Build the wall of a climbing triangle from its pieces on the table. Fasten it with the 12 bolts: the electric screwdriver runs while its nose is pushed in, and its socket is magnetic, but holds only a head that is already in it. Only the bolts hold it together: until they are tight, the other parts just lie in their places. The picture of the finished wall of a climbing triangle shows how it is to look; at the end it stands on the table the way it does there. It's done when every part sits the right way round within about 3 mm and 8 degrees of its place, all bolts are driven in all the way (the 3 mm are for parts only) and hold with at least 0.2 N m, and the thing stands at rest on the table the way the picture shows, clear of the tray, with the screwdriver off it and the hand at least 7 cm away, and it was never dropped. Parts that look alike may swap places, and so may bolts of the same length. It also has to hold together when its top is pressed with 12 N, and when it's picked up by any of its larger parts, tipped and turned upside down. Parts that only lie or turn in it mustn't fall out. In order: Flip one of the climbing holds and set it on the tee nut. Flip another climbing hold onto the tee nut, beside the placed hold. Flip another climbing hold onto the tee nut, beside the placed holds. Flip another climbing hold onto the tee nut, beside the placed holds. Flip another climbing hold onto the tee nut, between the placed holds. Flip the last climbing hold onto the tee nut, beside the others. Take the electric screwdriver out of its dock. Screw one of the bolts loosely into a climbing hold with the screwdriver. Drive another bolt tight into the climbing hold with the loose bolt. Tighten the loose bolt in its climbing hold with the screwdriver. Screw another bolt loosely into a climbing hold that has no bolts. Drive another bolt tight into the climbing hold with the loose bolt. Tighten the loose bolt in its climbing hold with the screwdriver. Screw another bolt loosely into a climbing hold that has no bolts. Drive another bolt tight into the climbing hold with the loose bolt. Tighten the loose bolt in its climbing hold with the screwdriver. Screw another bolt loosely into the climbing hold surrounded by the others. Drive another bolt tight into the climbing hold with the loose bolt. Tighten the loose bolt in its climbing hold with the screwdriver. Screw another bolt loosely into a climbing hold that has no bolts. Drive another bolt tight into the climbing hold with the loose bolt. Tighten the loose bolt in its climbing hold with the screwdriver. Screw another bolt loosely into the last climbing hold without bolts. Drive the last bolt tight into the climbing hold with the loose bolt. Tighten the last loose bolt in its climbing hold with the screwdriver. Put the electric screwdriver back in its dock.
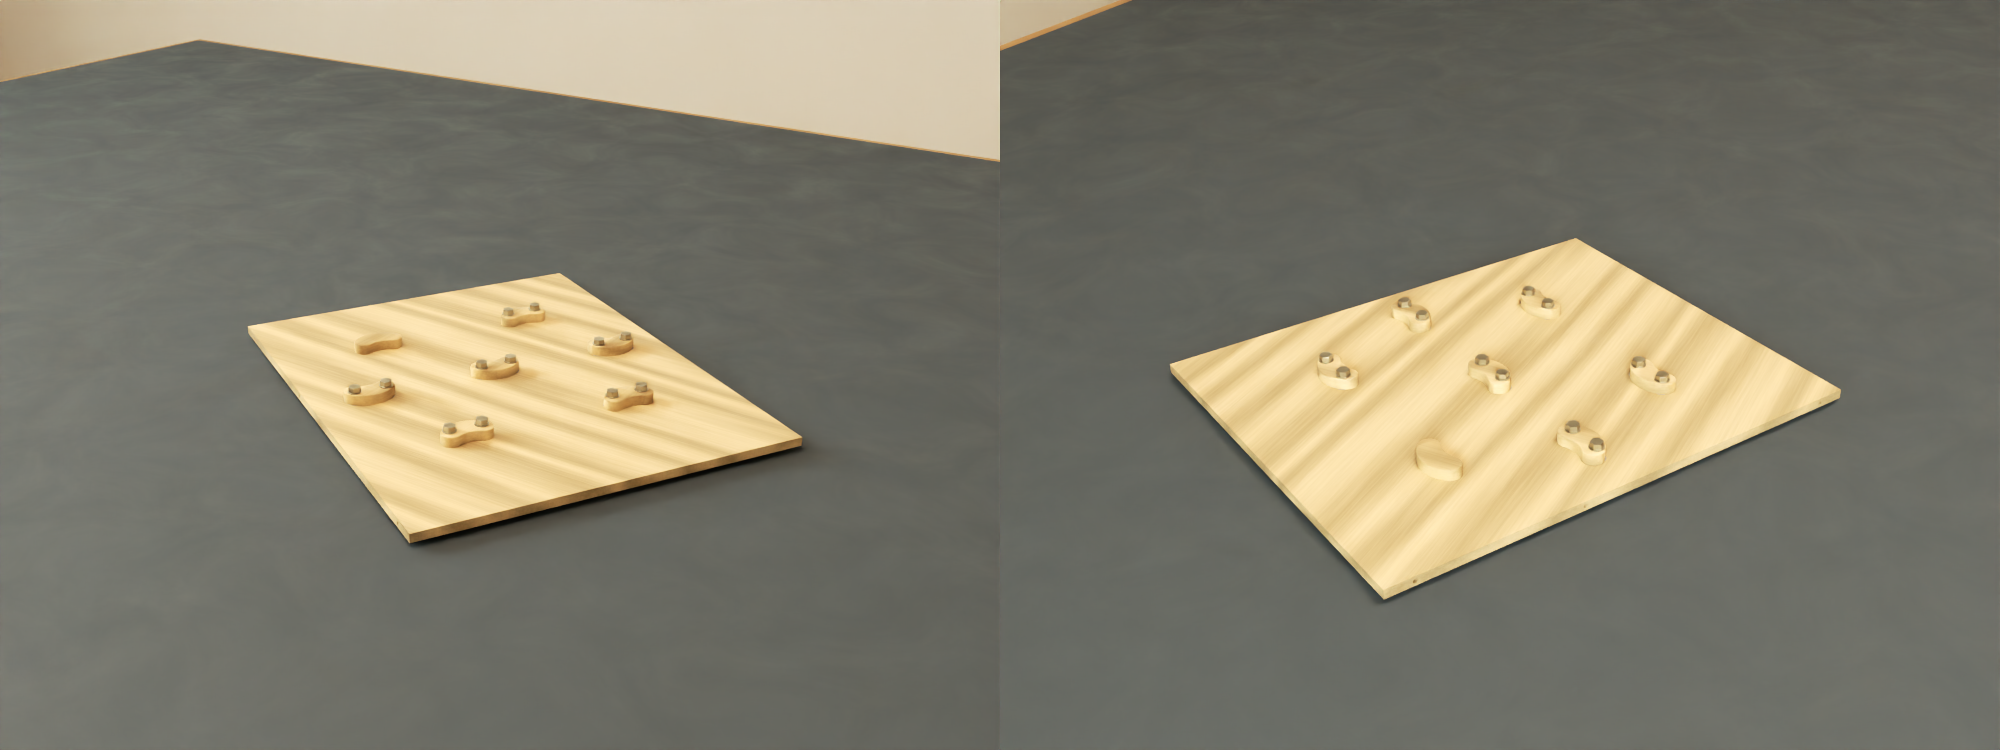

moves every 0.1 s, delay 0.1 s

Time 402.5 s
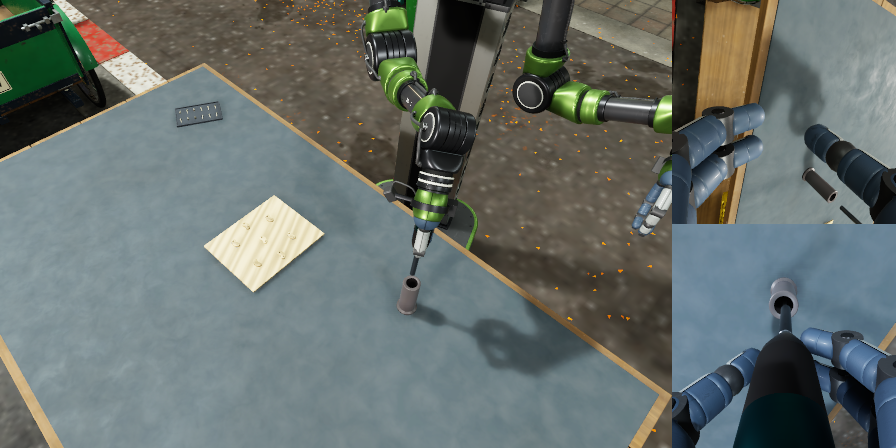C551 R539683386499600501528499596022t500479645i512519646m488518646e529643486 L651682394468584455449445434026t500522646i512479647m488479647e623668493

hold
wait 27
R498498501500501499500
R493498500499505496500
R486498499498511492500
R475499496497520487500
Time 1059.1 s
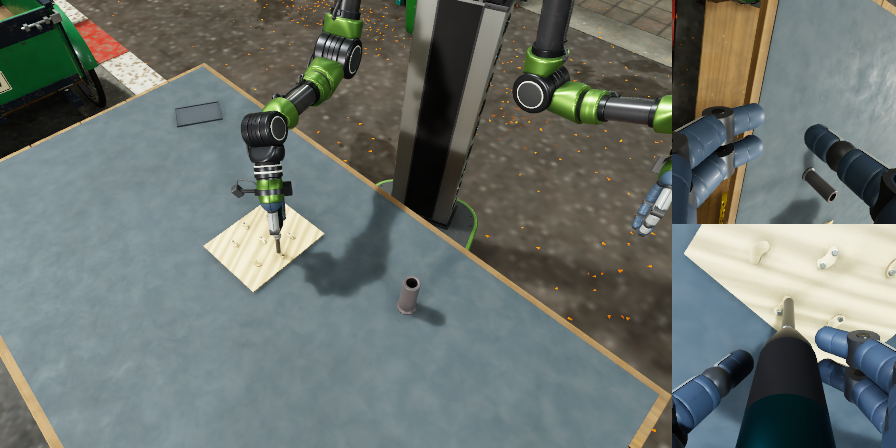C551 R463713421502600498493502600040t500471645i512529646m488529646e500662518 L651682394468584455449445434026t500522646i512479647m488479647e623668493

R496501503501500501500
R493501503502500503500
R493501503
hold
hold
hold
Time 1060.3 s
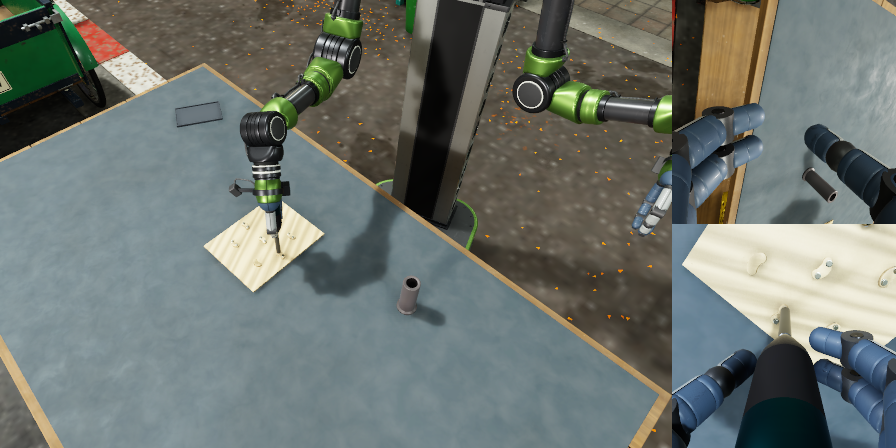C551 R461712422499600500493500600033t500474645i512524646m488525646e499662517 L651682394468584455449445434026t500522646i512479647m488479647e623668493

Rt500504500i500495500m500496500
Rt500499500i500495500m500496500
R499502502m500496500
Rt500504499i500497499m500498499
Rt500514496i500491497m500491497
Rt500522492i500485494m500485495
Rt500523491i500483493m500483494
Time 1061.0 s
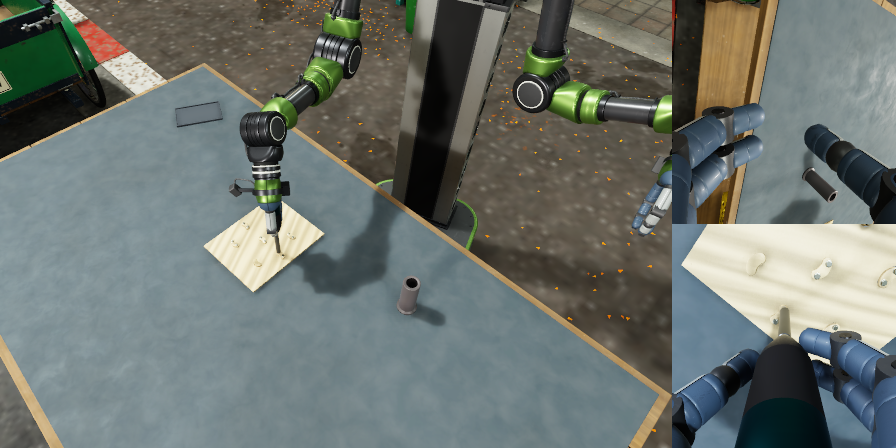C551 R461713422499600500493500600024t500478645i512518646m488520646e499662517 L651682394468584455449445434026t500522646i512479647m488479647e623668493

Ri500482493m500483494
hold
Rm500483494
hold
R499504502t500522491
R499507502
R499508502
hold
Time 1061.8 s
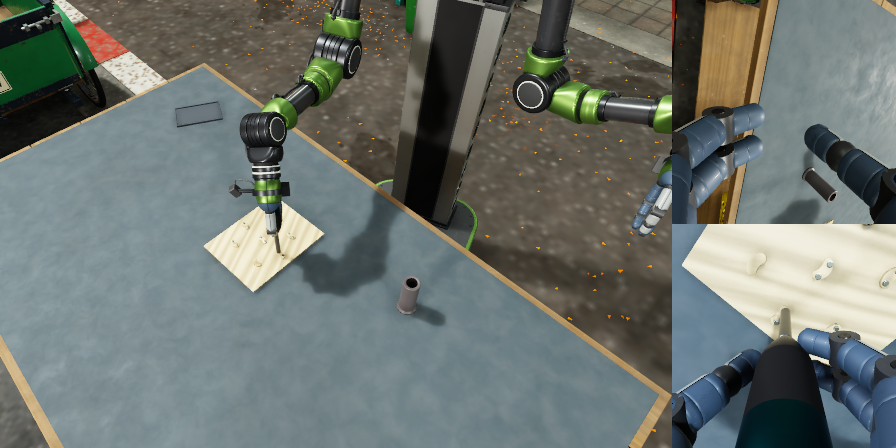C551 R461713422499600500493500600023t500478645i512517646m488519646e499662518 L652682394468584455449445434026t500522646i512479647m488479647e623668493

R500506502
hold
R500506502
R500507502
hold
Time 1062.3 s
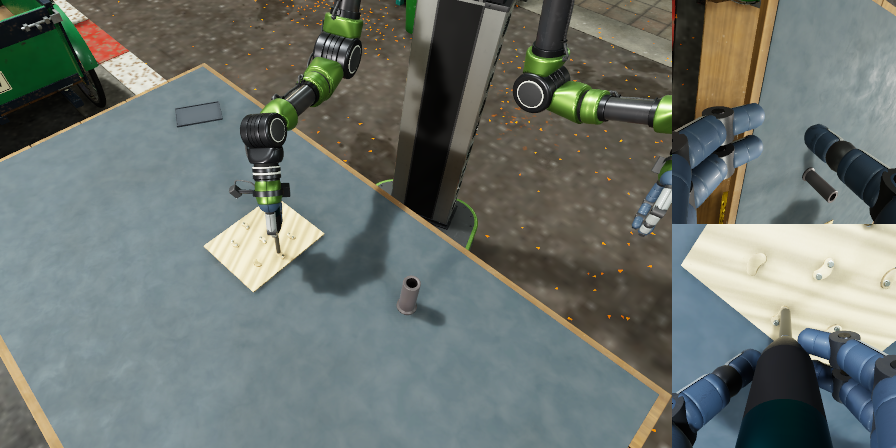C551 R461714422499600500493500600023t500479645i512517646m488519646e499661517 L652682394468584455449445434026t500522646i512479647m488479647e623668493

R499507502
hold
R499508503
hold
R499508503
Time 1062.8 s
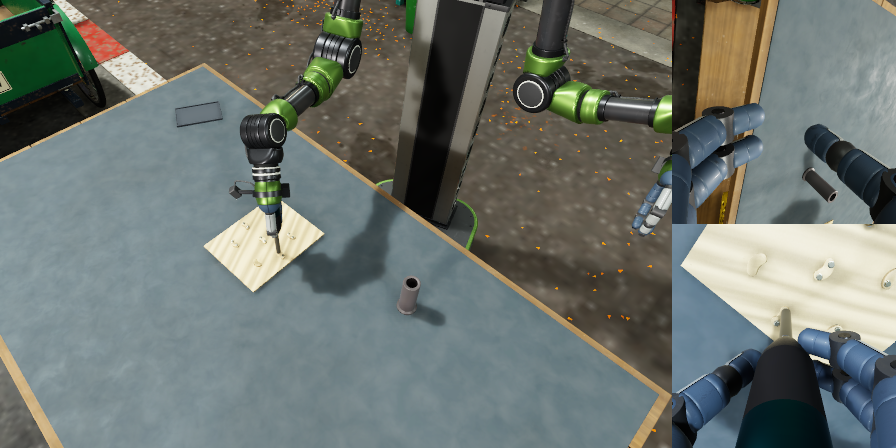C551 R461714422499600500493500600023t500479645i512517646m488519646e499661517 L652682394468584455449445434026t500522646i512479647m488479647e623668493

hold
hold
hold
hold
hold
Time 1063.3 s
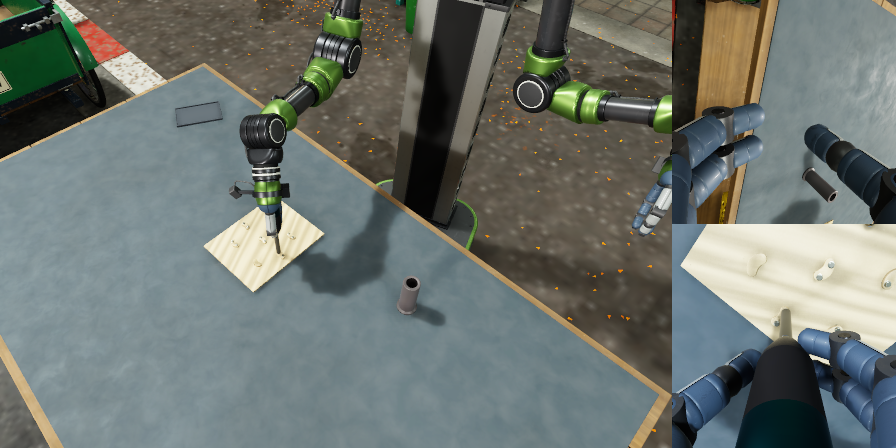C551 R461714422499600500493500600023t500479645i512517646m488519646e499661517 L652682394468584455449445434026t500522646i512479647m488479647e623668493

hold
hold
hold
Rm500482493
Ri500484494
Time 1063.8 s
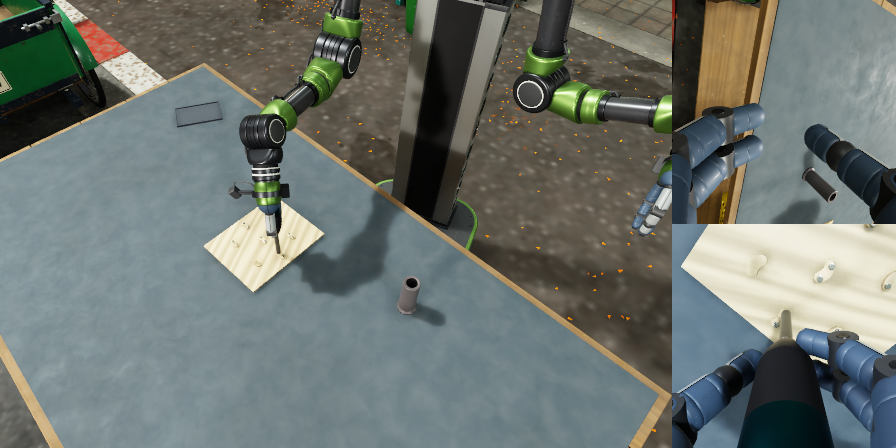C551 R461714422499600500493500600022t500479644i512516646m488519646e499661517 L652682394468584455449445434026t500522646i512479647m488479647e623668493

hold
hold
hold
hold
hold
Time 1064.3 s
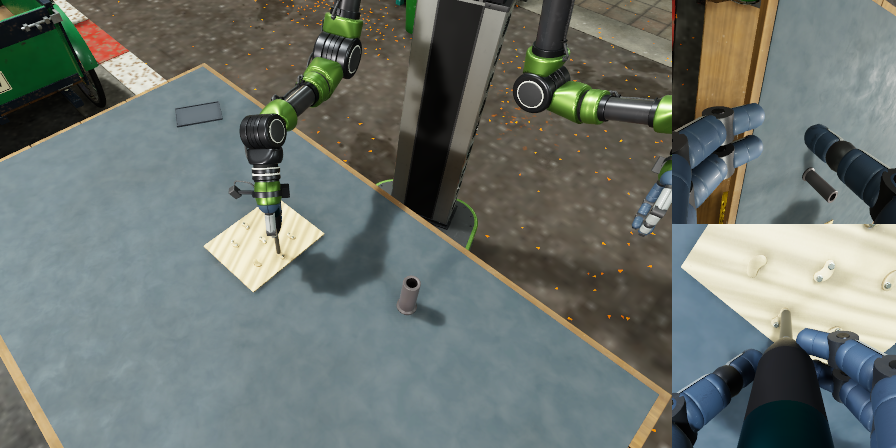C551 R461714422499600500493500600022t500479644i512516646m488519646e499661517 L652682394468584455449445434026t500522646i512479647m488479647e623668493

hold
hold
hold
hold
hold
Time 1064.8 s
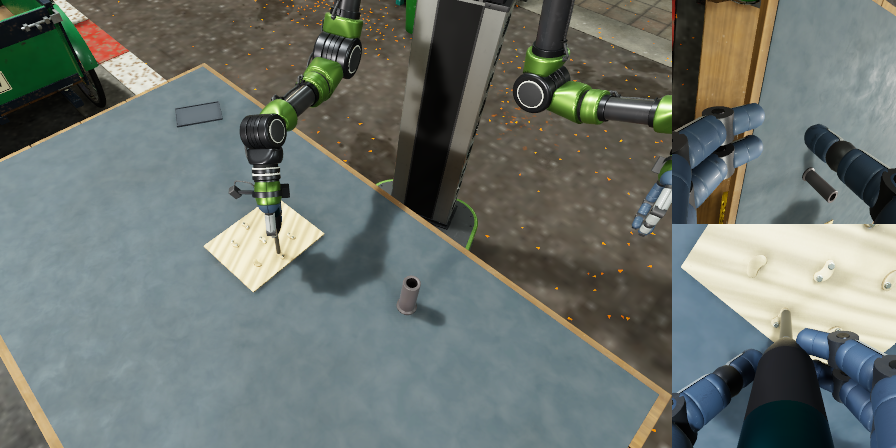C551 R461714422499600500493500600022t500479644i512516646m488519646e499661517 L652682394468584455449445434026t500522646i512479647m488479647e623668493

hold
hold
hold
hold
hold
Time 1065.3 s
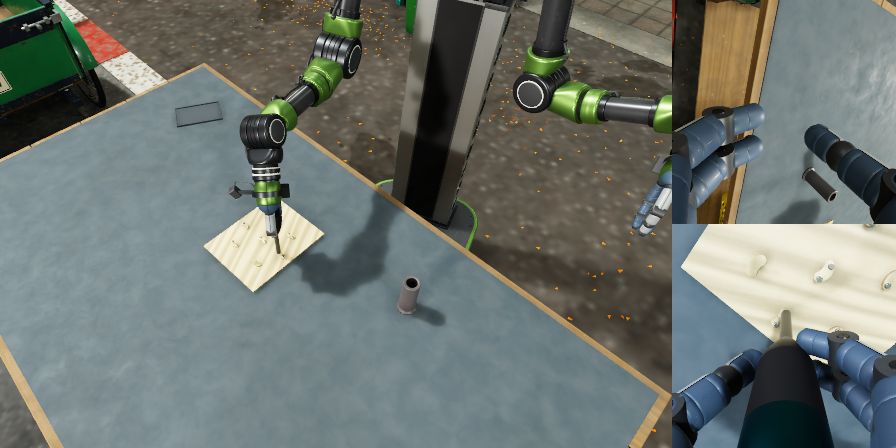C551 R461714422499600500493500600022t500479644i512516646m488519646e499661517 L652682394468584455449445434026t500522646i512479647m488479647e623668493

hold
hold
hold
hold
hold
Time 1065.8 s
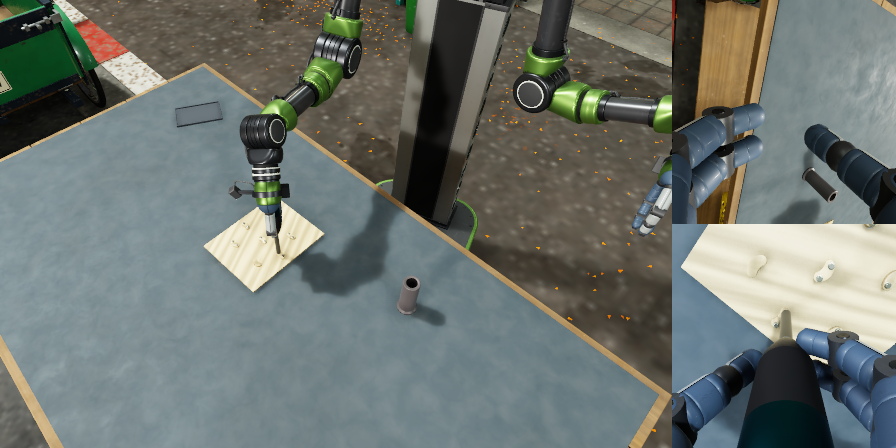C551 R461714422499600500493500600022t500479644i512516646m488519646e499661517 L652682394468584455449445434026t500522646i512479647m488479647e623668493

hold
hold
R501504502
R501502503499500500500
R504501510492500502500
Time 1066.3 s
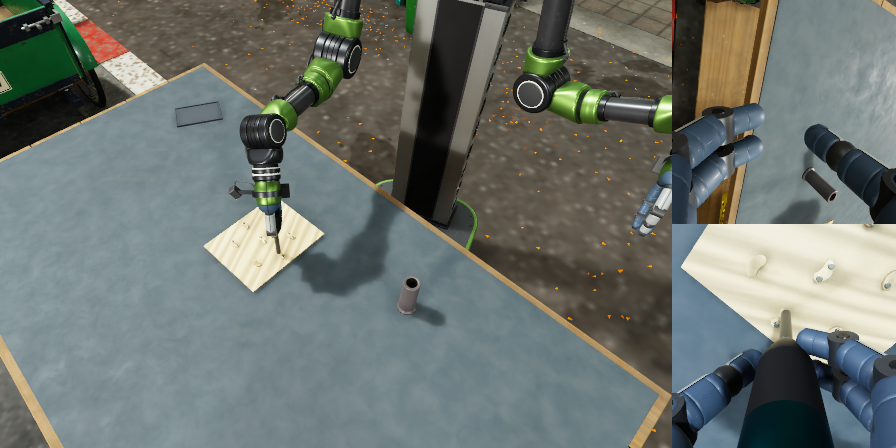C551 R461714422499600500493500600022t500479644i512516646m488519646e499661517 L652682394468584455449445434026t500522646i512479647m488479647e623668493

R506501520483500504500
R509503530475500507500
R511506536469500508500
R510506535470500508500
R509504531473500507500
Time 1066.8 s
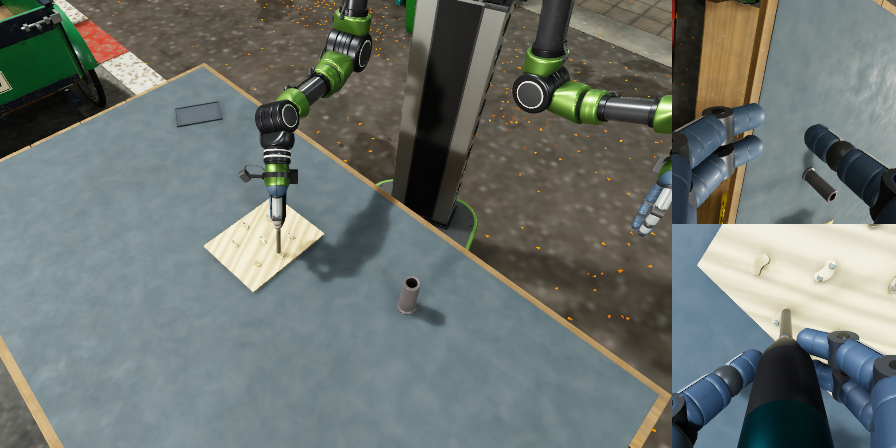C551 R463714429491596474492525596022t500479644i512517646m488519646e507667534 L651681394468584455449445434026t500522646i512479647m488479647e623668493

R505498522481501504500
R503491512490501502500
R500486498501500499500
R499485485512500496500
R497487471523500493500
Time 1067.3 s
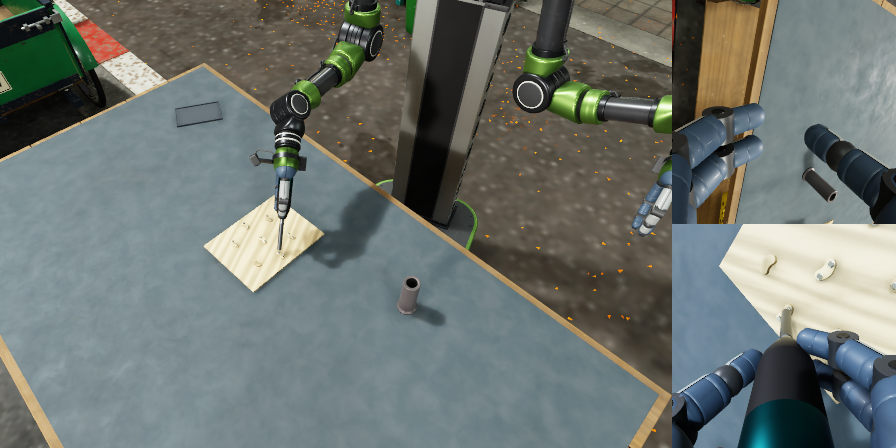C551 R465713434487590458491541591022t500479644i512517646m488520646e515669550 L651681394468584455449445434026t500522646i512479647m488479647e623668493

R495489460532500491500
R495491459533501491500
R496493464529501492500
R497497477520501495500
R499500489
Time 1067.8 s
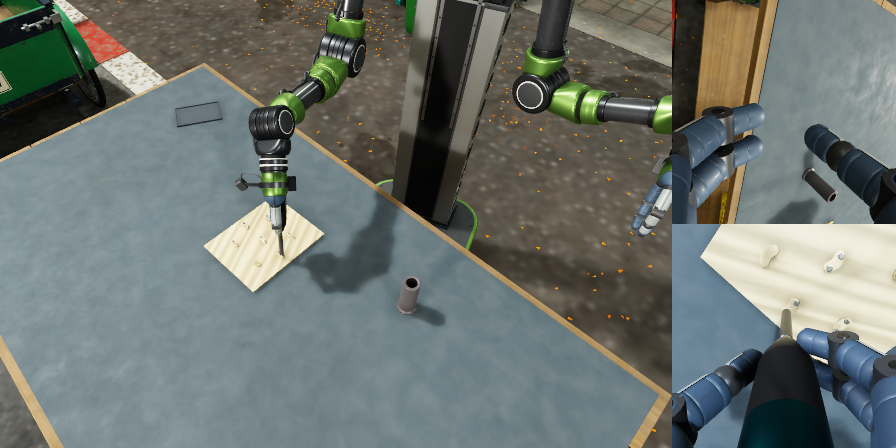C551 R464711421498600494493506600022t500479644i512517646m488520646e503664523 L651682393469584455449445433026t500522646i512479647m488479647e623668493

R499503497505500499500
R500504501
R500505501
R500506501
R499507501
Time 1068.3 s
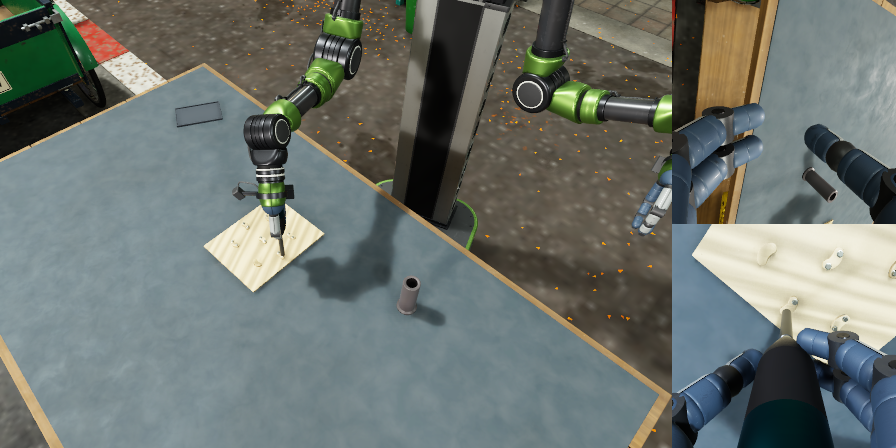C551 R464712419499600500493499600022t500479644i512517646m488520646e500661515 L651681394468584455449445434026t500522646i512479647m488479647e623668493

R500508501
R500507502
R500507502
hold
R499505502
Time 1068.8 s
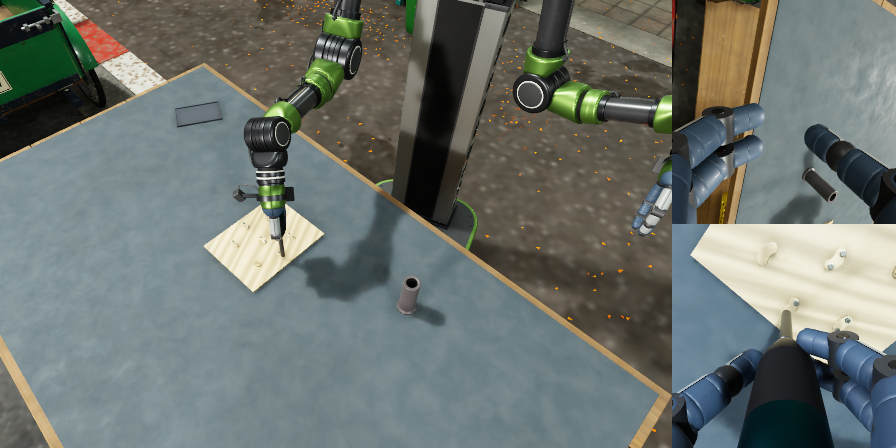C551 R464713419499600500493500600022t500479644i512517646m488520646e500661515 L652682394468584455449445434026t500522646i512479647m488479647e623668493

R499505502
hold
R500505502
hold
R500505502
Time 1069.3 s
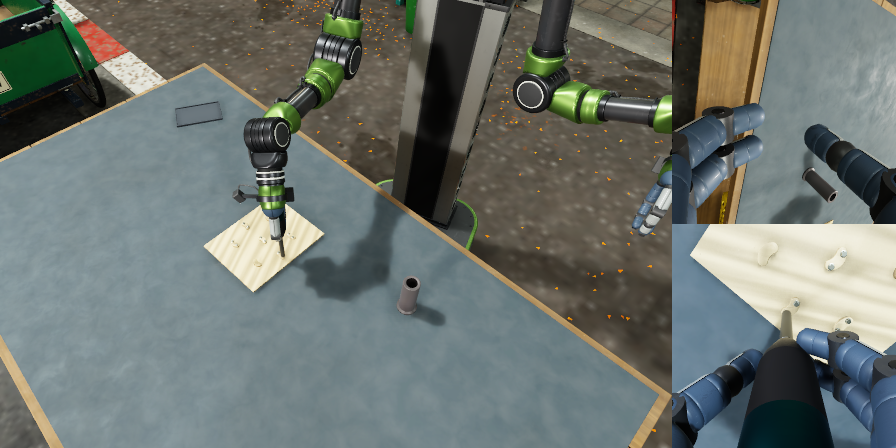C551 R464714419499600500493500600022t500479644i512517646m488520646e499661515 L652682394468584455449445434026t500522646i512479647m488479647e623668493

Rm500481492
hold
R500505502
hold
R499505503
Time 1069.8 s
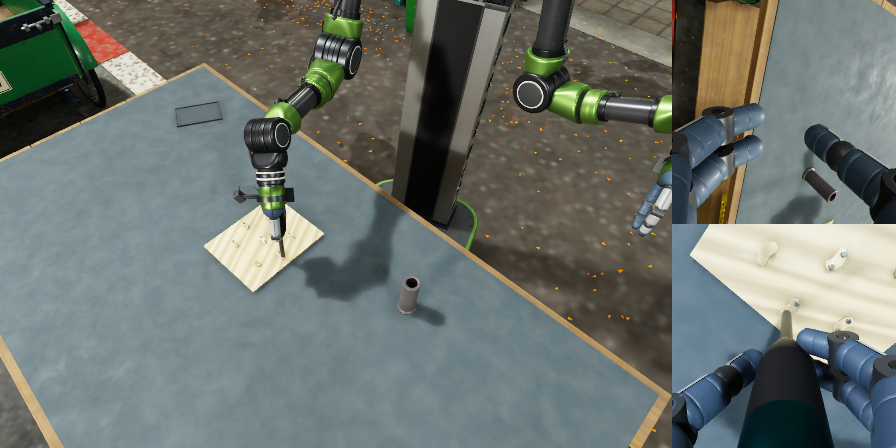C551 R464714419499600500493499600022t500479644i512517646m488520646e499661515 L652682394468584455449445434026t500522646i512479647m488479647e623668493

hold
R500506502
R500506502
hold
hold
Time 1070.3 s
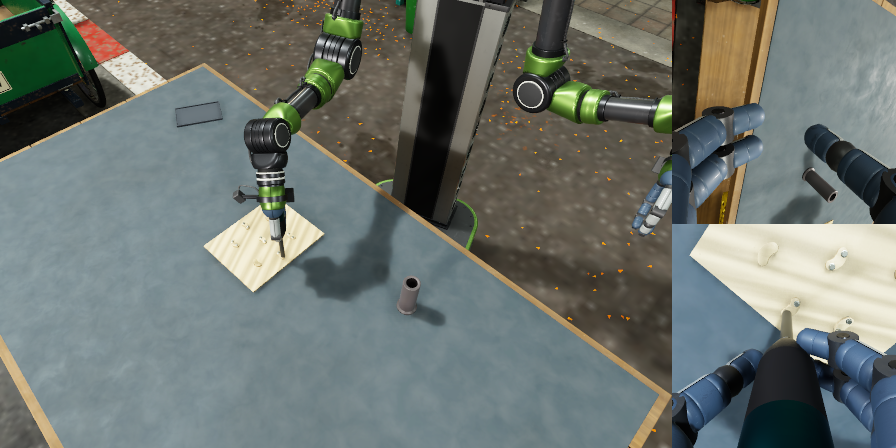C551 R464714419499600500493500600022t500480644i512517646m488520646e499661515 L652682394468584455449445434026t500522646i512479647m488479647e623668493

hold
R500506503
hold
hold
hold
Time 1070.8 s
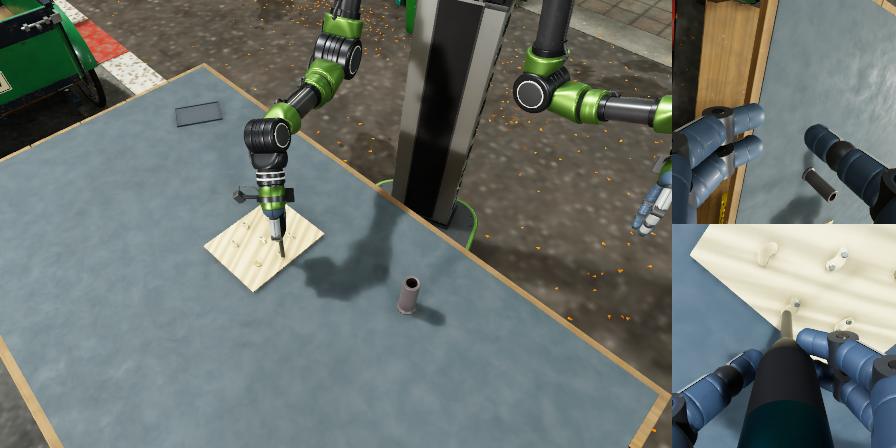C551 R464714419499600500493500600022t500480644i512516646m488520646e499661515 L652682394468584455449445434026t500522646i512479647m488479647e623668493

hold
Rt500520492
hold
hold
hold
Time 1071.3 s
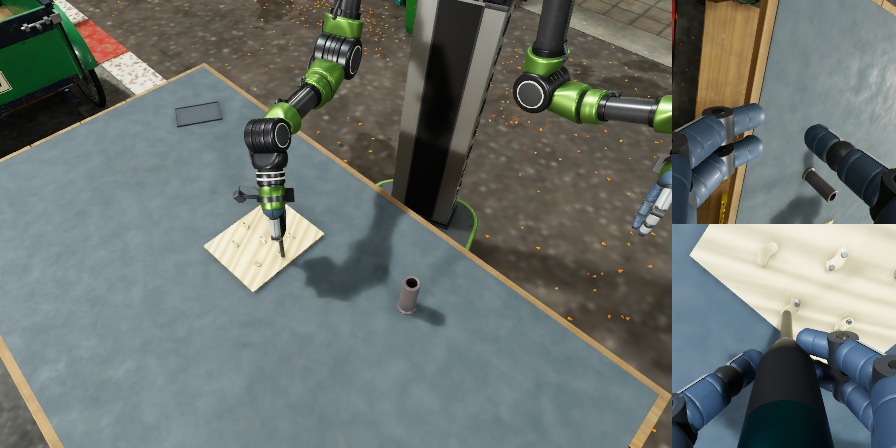C551 R464714419499600500493500600022t500479644i512516646m488520646e499661515 L652682394468584455449445434026t500522646i512479647m488479647e623668493

hold
hold
hold
hold
hold
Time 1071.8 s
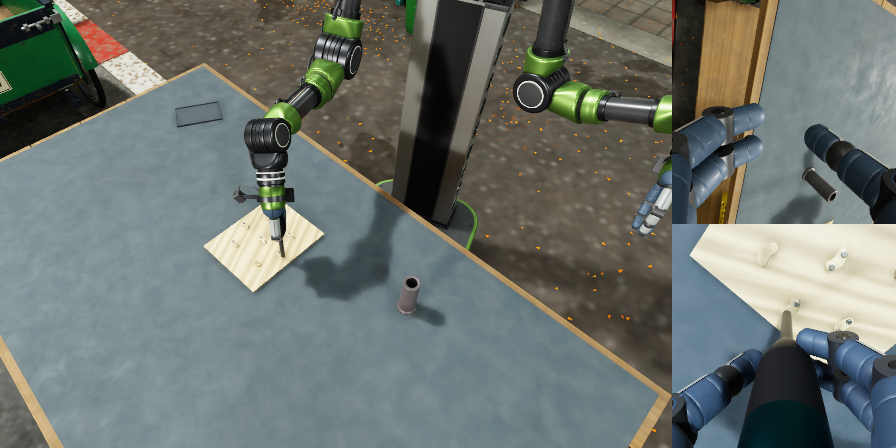C551 R464714419499600500493500600022t500479644i512516646m488520646e499661515 L652682394468584455449445434026t500522646i512479647m488479647e623668493

hold
hold
hold
hold
hold
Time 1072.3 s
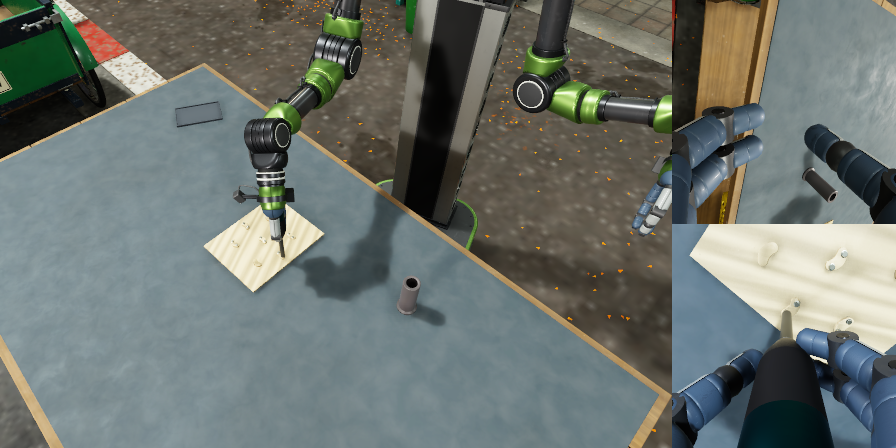C551 R464714419499600500493500600022t500479644i512516646m488520646e499661515 L652682394468584455449445434026t500522646i512479647m488479647e623668493

hold
hold
hold
hold
hold
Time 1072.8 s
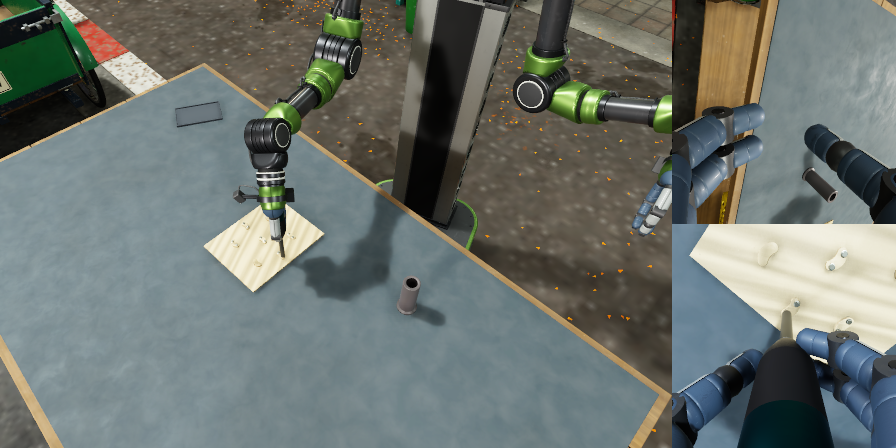C551 R464714419499600500493500600022t500479644i512516646m488520646e499661515 L652682394468584455449445434026t500522646i512479647m488479647e623668493

hold
hold
hold
hold
hold
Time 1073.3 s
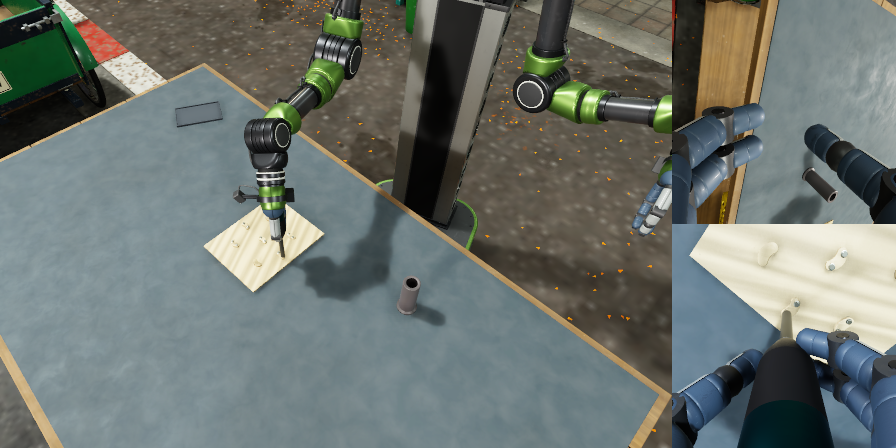C551 R464714419499600500493500600022t500479644i512516646m488520646e499661515 L652682394468584455449445434026t500522646i512479647m488479647e623668493

hold
hold
hold
hold
hold
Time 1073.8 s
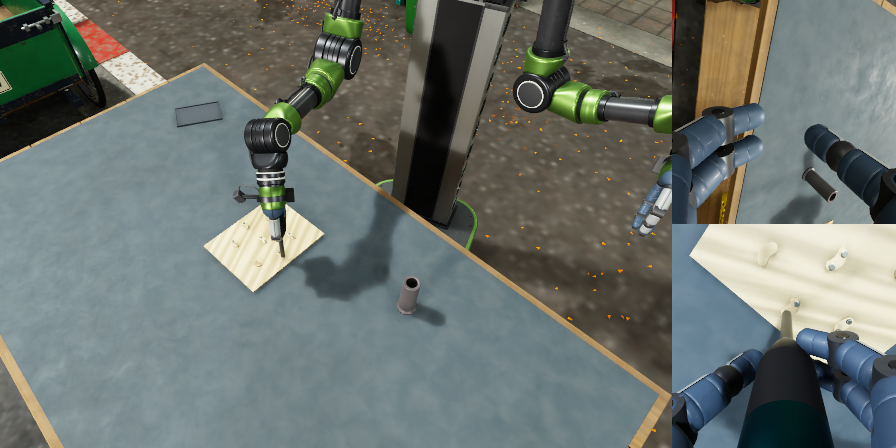C551 R464714419499600500493500600022t500479644i512516646m488520646e499661515 L652682394468584455449445434026t500522646i512479647m488479647e623668493

hold
hold
hold
hold
hold
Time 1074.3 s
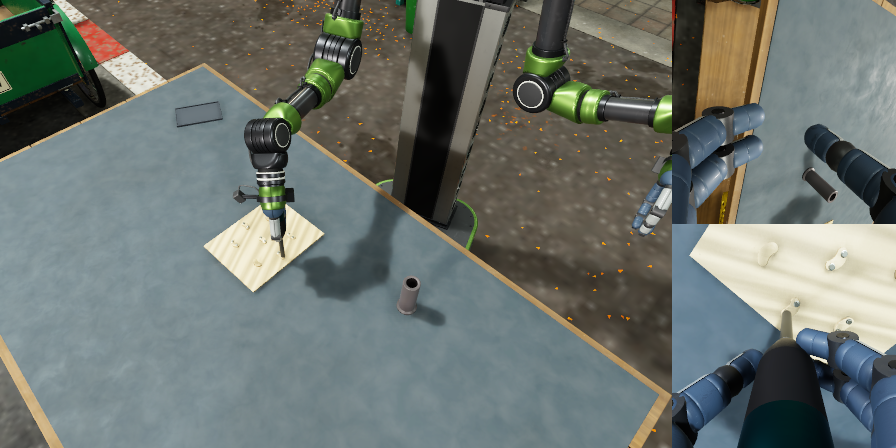C551 R464714419499600500493500600022t500479644i512516646m488520646e499661515 L652682394468584455449445434026t500522646i512479647m488479647e623668493

hold
hold
hold
hold
hold
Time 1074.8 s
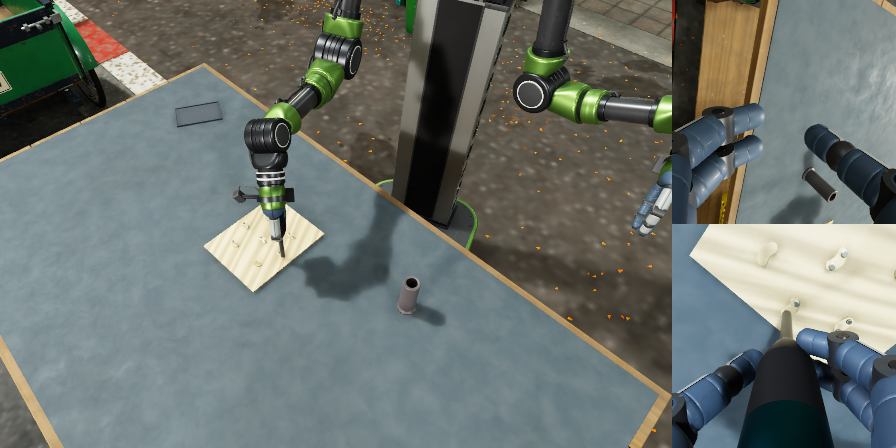C551 R464714419499600500493500600022t500479644i512516646m488520646e499661515 L652682394468584455449445434026t500522646i512479647m488479647e623668493

hold
hold
hold
hold
hold
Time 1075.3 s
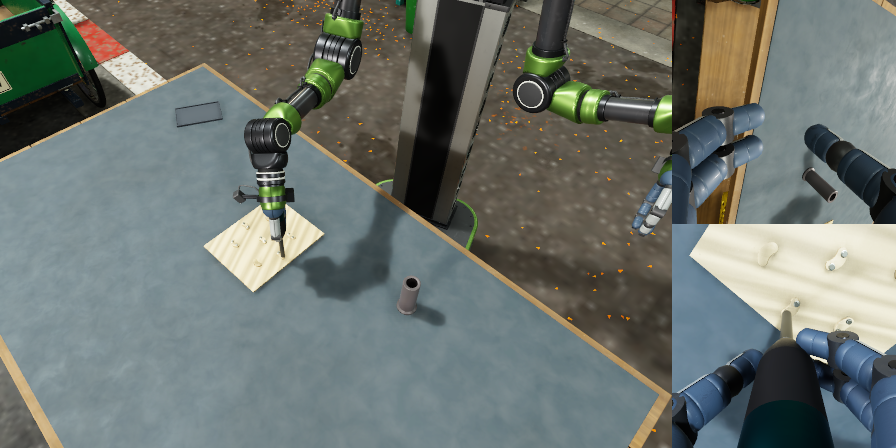C551 R464714419499600500493500600022t500479644i512516646m488520646e499661515 L652682394468584455449445434026t500522646i512479647m488479647e623668493

hold
hold
hold
hold
hold
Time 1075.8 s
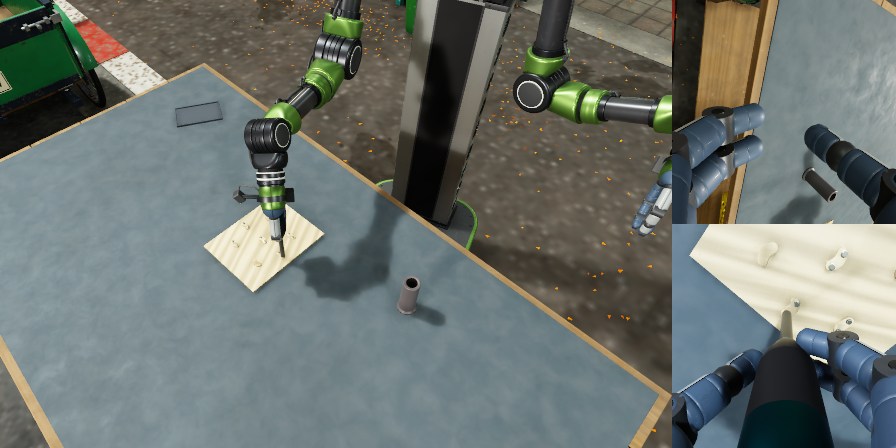C551 R464714419499600500493500600022t500479644i512516646m488520646e499661515 L652682394468584455449445434026t500522646i512479647m488479647e623668493

hold
hold
hold
hold
hold
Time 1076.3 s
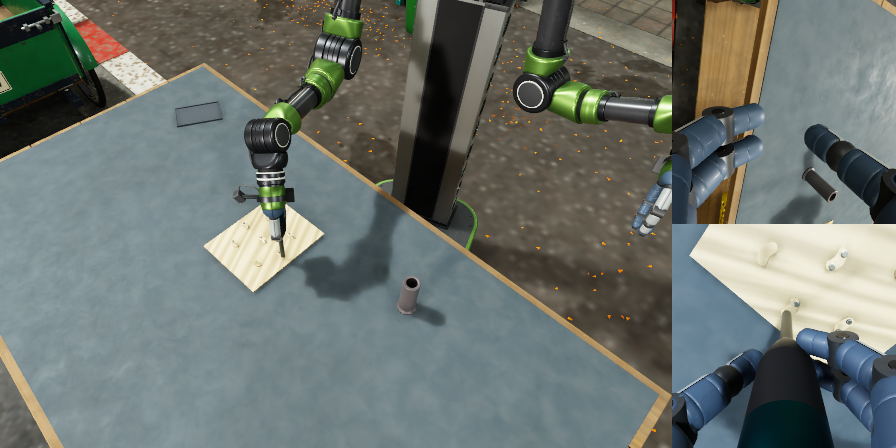C551 R464714419499600500493500600022t500479644i512516646m488520646e499661515 L652682394468584455449445434026t500522646i512479647m488479647e623668493

hold
hold
hold
hold
hold
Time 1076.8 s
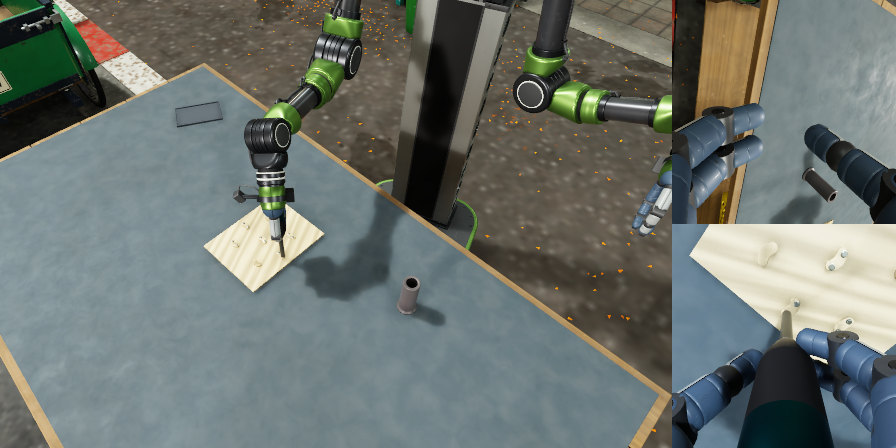C551 R464714419499600500493500600022t500479644i512516646m488520646e499661515 L652682394468584455449445434026t500522646i512479647m488479647e623668493

hold
R500503502
R502501500502500502500
R507500494507500507500
R514501487514500513500
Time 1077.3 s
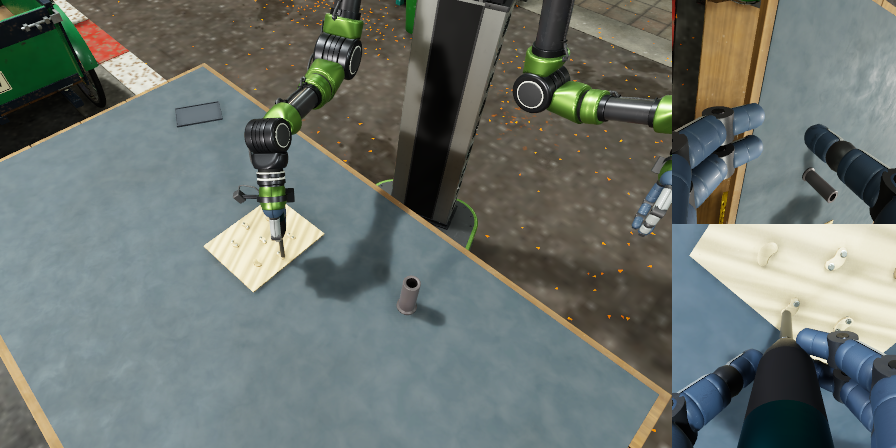C551 R464714419498600501493499600022t500479644i512516646m488520646e500661515 L651682394468584455449445434026t500522646i512479647m488479647e623668493

R521504481520500519500
R524506477523500523500
R524506478522500522500
R520503482518500519500
R514496490512500513500m500480492
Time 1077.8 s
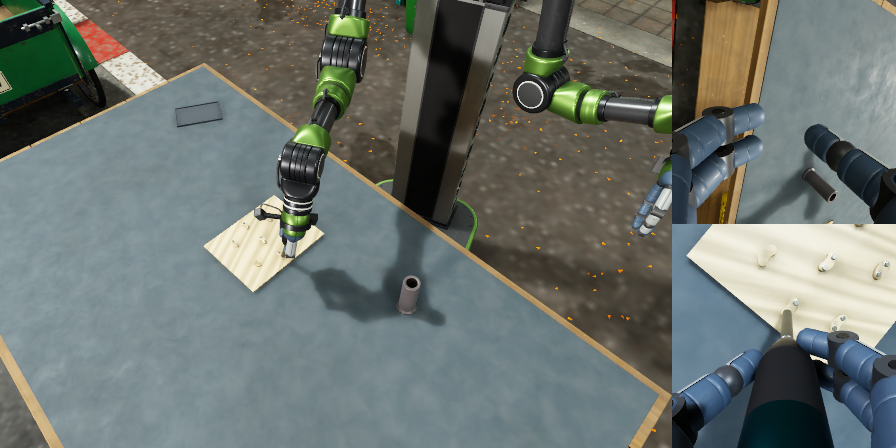C551 R471715411475593527497471596022t500479644i512517646m488520646e503653500 L652682394468584455449445433026t500522646i512479647m488479647e623668493

R509490495
R511483497501498502500
R517480496498497498500
R528475493497494495500
R537470489496492493500
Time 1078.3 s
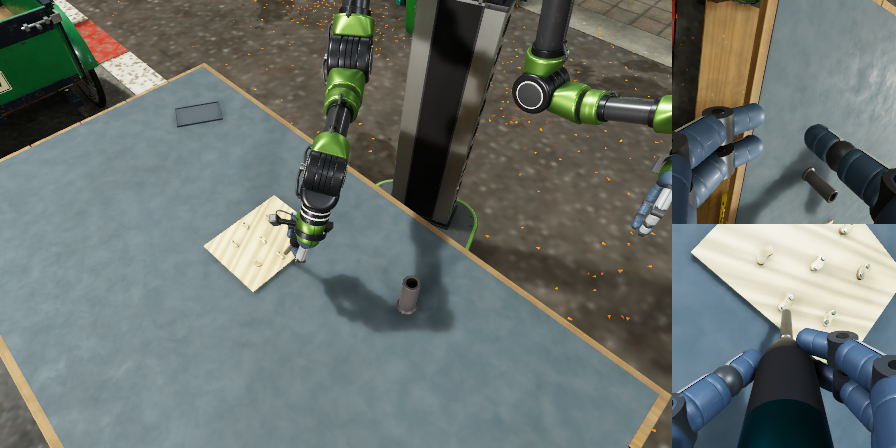C551 R476711408468589532498465594022t500479644i512516646m488520646e507649493 L651681394468584455449445434026t500522646i512479647m488479647e623668493

R545465486495490492500
R550461484494489491500
R553460484494488490500
R555460484494488490500
R555464484494488489500
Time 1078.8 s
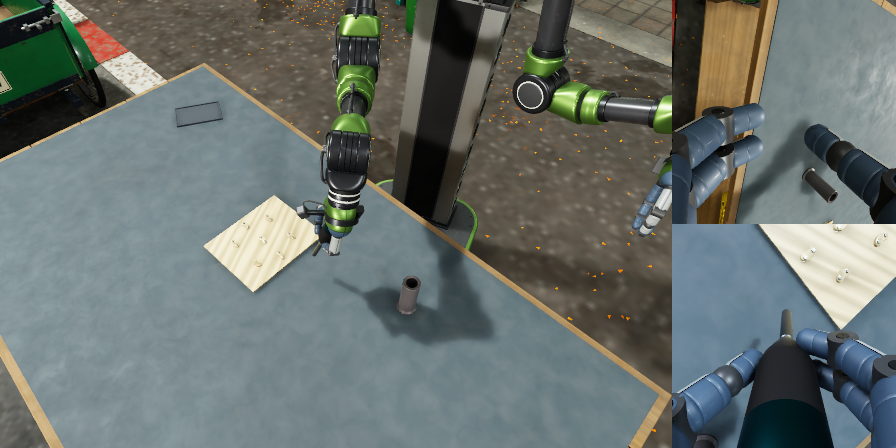C551 R494698402474594522481473594022t500479644i512516646m488520646e511650493 L652682394468584455449445433026t500522646i512479647m488479647e623668493

R554468484494488489500
R555473483494487489500
R555476482493487489500
R556480481493487489500
R555484481493487489500
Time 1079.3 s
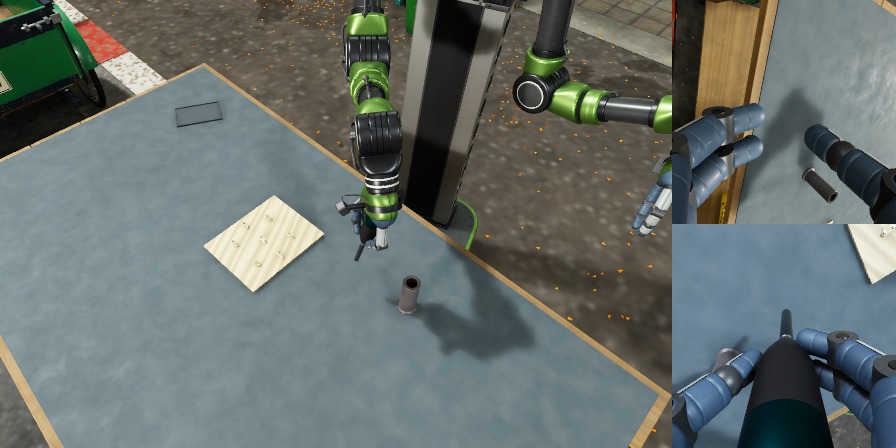C551 R516687394484598510462484591022t500479644i512516646m488520646e516647490 L651682394468584455449445433026t500522646i512479647m488479647e623668493

R554488482493487489500
R550489483493488489500
R542492486495490491500
R531493489496492493500
R519495494
